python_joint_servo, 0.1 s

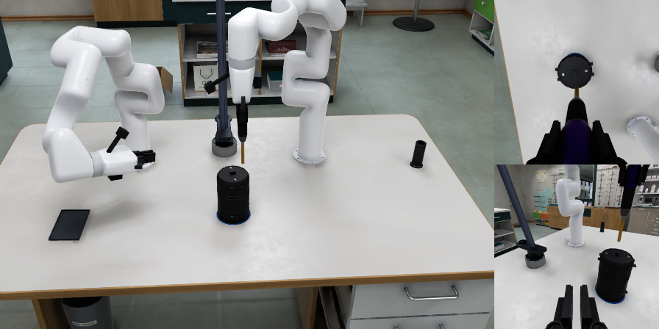R joints -11 18 -8 116 47 115 -150, 399 -245 239, -49 85 -18, 87 50 0, 8. L joints 15 -8 22 99 3 88 128, 392 49 383, 0 0 -100, -100 -1 0, 35. Camera 1772 -24 1119, -83 5 -56, 6 100 0
right.servo_j([-0.186, 0.322, -0.138, 2.018, 0.824, 2.008, -2.610])
right.gripper.move(0.008)
left.servo_j([0.267, -0.141, 0.392, 1.737, 0.057, 1.537, 2.235])
left.gripper.move(0.035)

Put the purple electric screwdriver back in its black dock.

right.servo_j([-0.186, 0.322, -0.138, 2.018, 0.824, 2.008, -2.611])
right.gripper.move(0.009)
left.servo_j([0.224, -0.139, 0.323, 1.705, 0.038, 1.571, 2.039])
left.gripper.move(0.000)
